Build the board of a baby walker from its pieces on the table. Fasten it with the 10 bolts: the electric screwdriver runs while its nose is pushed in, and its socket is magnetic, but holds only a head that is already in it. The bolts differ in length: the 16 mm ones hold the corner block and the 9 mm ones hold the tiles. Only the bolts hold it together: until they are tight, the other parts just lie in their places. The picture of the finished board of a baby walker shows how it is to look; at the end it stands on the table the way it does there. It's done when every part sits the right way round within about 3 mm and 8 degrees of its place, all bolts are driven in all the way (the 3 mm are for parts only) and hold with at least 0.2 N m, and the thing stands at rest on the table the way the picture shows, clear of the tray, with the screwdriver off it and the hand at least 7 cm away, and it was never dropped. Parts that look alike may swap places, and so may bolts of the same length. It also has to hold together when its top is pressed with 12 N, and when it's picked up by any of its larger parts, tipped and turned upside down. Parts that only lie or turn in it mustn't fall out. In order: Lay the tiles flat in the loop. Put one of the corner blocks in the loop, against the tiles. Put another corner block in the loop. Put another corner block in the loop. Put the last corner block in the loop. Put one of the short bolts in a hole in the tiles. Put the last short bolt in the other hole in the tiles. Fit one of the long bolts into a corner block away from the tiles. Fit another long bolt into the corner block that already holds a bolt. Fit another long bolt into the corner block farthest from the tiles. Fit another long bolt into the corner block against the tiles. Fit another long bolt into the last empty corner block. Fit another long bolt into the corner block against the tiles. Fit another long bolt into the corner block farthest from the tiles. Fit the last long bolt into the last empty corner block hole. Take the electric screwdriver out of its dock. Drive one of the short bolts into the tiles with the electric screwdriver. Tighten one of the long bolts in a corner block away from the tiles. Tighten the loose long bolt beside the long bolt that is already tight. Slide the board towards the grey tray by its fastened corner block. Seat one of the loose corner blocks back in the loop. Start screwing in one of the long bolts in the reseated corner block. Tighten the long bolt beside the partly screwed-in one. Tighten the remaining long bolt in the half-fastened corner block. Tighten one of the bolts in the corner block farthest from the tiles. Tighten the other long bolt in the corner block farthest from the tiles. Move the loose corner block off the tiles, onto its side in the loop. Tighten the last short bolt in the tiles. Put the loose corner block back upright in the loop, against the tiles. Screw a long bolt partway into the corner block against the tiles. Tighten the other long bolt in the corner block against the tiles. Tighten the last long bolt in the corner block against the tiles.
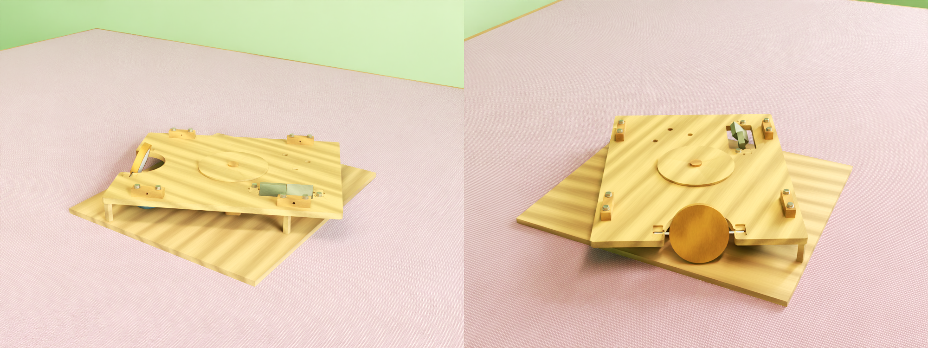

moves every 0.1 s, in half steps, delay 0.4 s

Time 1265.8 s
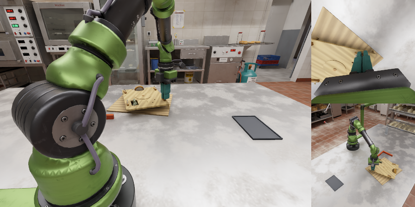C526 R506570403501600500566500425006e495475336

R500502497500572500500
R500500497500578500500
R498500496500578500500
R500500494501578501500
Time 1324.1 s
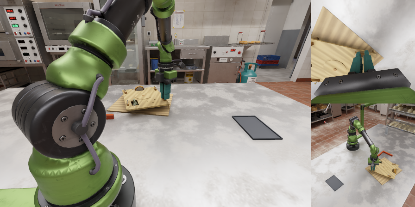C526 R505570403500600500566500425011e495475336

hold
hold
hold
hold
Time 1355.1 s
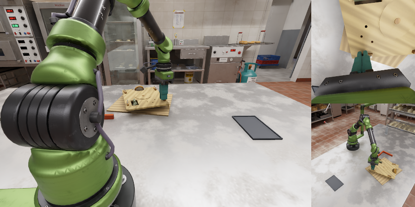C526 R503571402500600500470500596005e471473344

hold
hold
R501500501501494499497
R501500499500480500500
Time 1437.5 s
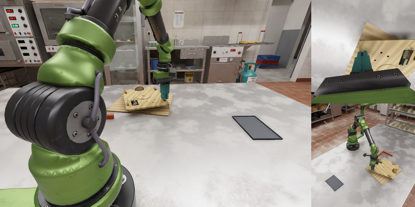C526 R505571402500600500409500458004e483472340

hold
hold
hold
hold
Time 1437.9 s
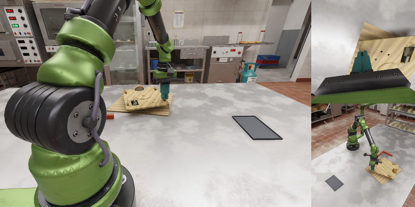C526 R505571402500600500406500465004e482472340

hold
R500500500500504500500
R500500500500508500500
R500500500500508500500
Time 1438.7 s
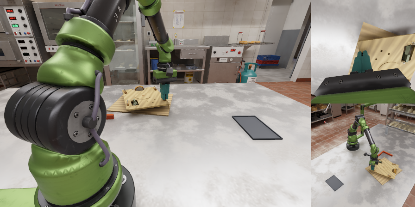C526 R505571402500600500405500469004e482472340

hold
hold
hold
hold
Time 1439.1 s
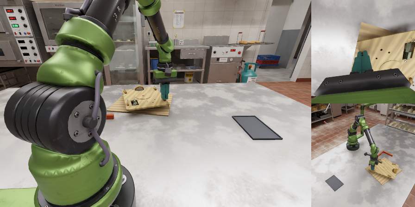C526 R505571402500600500403500475005e482472340

hold
hold
hold
hold
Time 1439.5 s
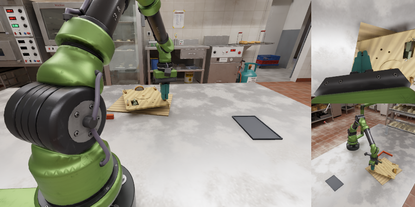C526 R505571402500600500403500476005e482472340

hold
hold
hold
hold
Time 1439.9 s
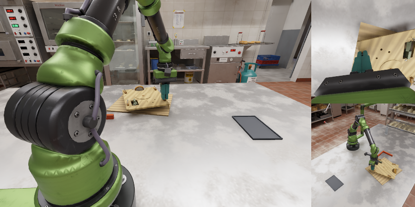C526 R505571402500600500403500476005e482472340

hold
hold
R500500500500500500515
R500500500500500500507
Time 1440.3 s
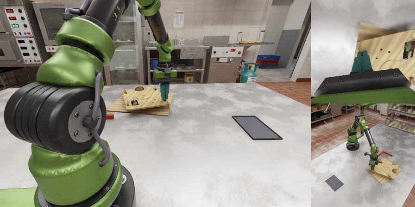C526 R505571402500600500403500476005e482472340

hold
hold
hold
hold
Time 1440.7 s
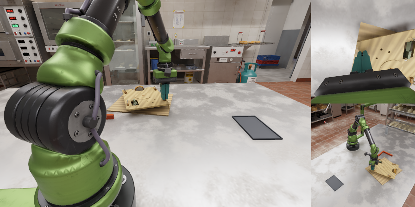C526 R505571402500600500403500476005e482472340

hold
hold
hold
hold
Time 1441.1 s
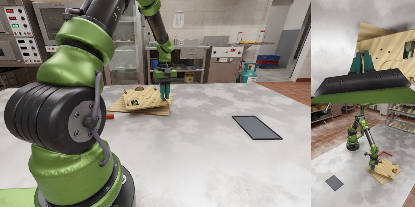C526 R505571402500600500403500476012e482472340

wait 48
R500500500500494500500
R500500500500476500500
R500500500500458500500
R500500500500450500500
R500500500500450500500
R501502499500450500500
R501500499500456500500
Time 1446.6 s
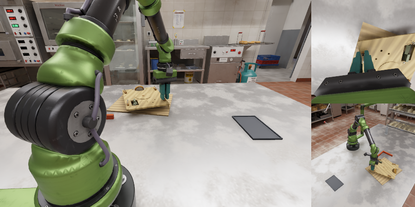C526 R505571402500600500406500465012e482472340

R500500500500474500500
hold
hold
hold
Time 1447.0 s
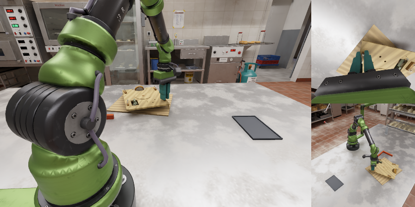C526 R505571402500600500426500433012e485472339

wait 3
R499500499501500501500
hold
R500500500
hold
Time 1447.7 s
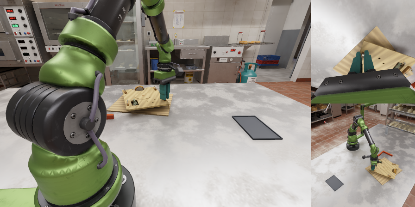C526 R505571402500600500430500428012e485472339

hold
hold
hold
R500500500500500500489
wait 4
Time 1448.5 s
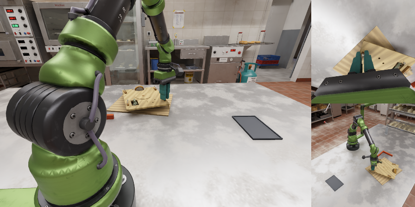C526 R505571402500600500430500428012e486472339

hold
hold
hold
hold
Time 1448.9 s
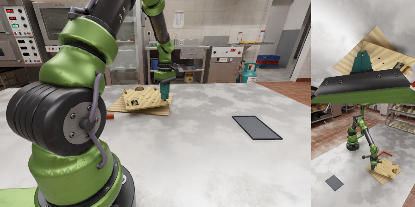C526 R505571402500600501430500428005e486472339

hold
hold
R500502500
R500506500
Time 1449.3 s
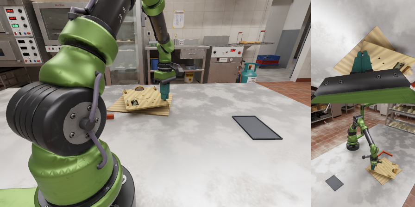C526 R505571402500600501431500428005e486472339

hold
R500508500
hold
hold
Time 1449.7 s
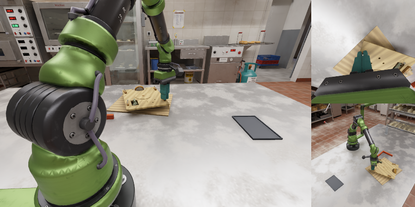C526 R505571402500600501430500428005e486472339

hold
hold
hold
R500510500500502500500
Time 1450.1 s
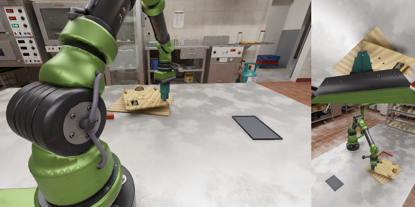C526 R505571402500600500430500428005e486472339

R501510499500508500500
R501510499500512500500
hold
R501508499500504500500
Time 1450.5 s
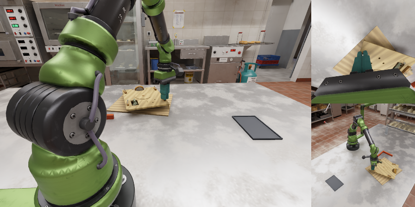C526 R505571402500600500430500428005e486472339

hold
hold
hold
R501508499500502500500
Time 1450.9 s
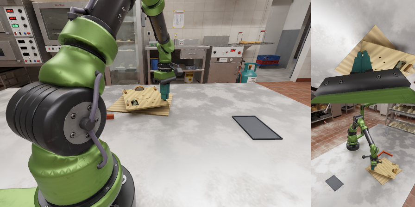C526 R505571402499600501427500432005e485472339

R501508499500508500500
R501508499500512500500
hold
R500508500499504499500
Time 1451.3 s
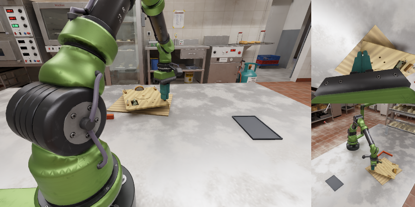C526 R505571402500600501426500433005e485472339

hold
hold
R501508499500500500500
R501508499500504500500
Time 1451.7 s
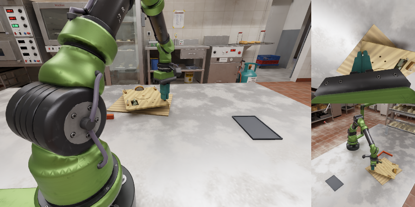C526 R505571402499600501422500437005e485472339

R500508500500510500500
R500508500500512500500
hold
hold
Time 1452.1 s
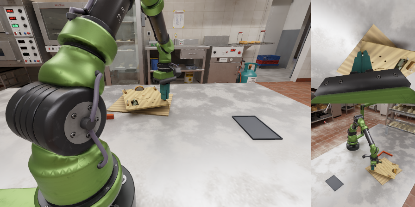C526 R505571402500600500422500438005e485472339

hold
hold
hold
R500506500500504500500
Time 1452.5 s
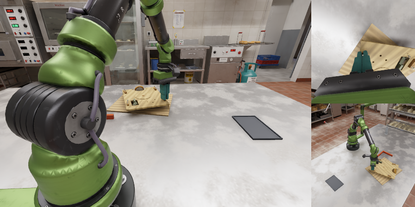C526 R505571402500600501418500442005e484472339

R500506500500510500500
R500506500500512500500
hold
hold
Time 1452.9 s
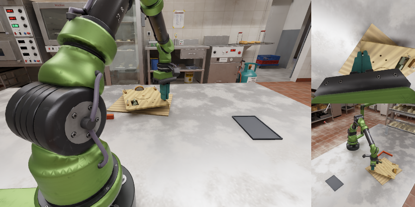C526 R505571402500600501418500443005e484472339

hold
hold
hold
R500506500500506500500
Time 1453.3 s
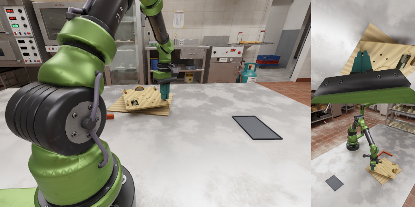C526 R505571402500600501415500447005e484472339

R501506499500512500500
R501506499500510500500
hold
hold
